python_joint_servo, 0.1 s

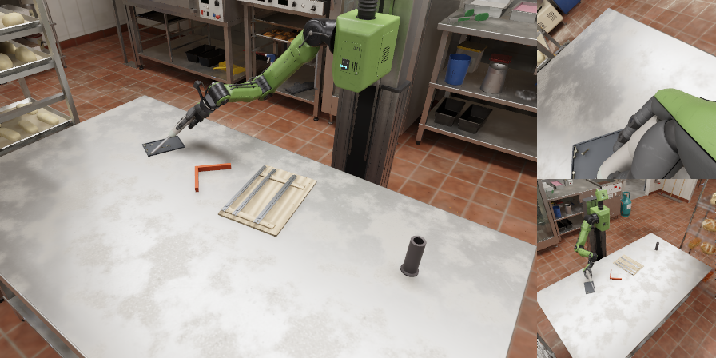R joints 11 39 101 -90 158, 528 -503 72, 81 -26 -53, -54 -69 -49, 21, tips 16 17 124, 24 53 126, 8 54 126, -10 43 56. Torso joints 612. Base. Camera 1398 644 845, -63 -50 -59, -62 78 0
arm.servo_j([0.192, 0.686, 1.759, -1.577, 2.765])
arm.gripper.move(0.021)
arm.move_thumb(0.016, 0.017, 0.124)
arm.move_index(0.024, 0.053, 0.126)
arm.move_middle(0.008, 0.054, 0.126)
arm.move_ring(-0.010, 0.043, 0.056)
torso.move(0.612)
base.move(0.000, 0.000, 0.000)

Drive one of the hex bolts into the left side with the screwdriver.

arm.servo_j([0.198, 0.683, 1.752, -1.576, 2.759])
arm.gripper.move(0.006)
arm.move_thumb(0.018, 0.037, 0.120)
arm.move_index(0.022, 0.044, 0.122)
arm.move_middle(0.005, 0.042, 0.119)
base.move(0.000, 0.000, 0.001)
